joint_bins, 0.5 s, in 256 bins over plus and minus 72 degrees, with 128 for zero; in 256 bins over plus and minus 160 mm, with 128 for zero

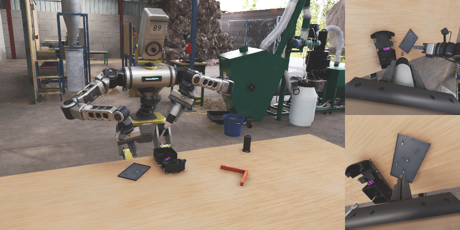R joints 53 49 -61 104 -102 83 61, 427 -178 82, 0 28 -96, -24 -93 -27, 2. L joints 84 30 -72 101 -83 79 -128, 431 2 250, -1 -47 -88, -31 -84 45, 36. Torso joints 389. Base. Camera 1658 -474 643, -89 35 -28, 36 93 3

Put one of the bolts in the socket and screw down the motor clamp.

120 134 134 124 145 112 48 0 128 128 128 128 128 128 128 61 128 128 128 128
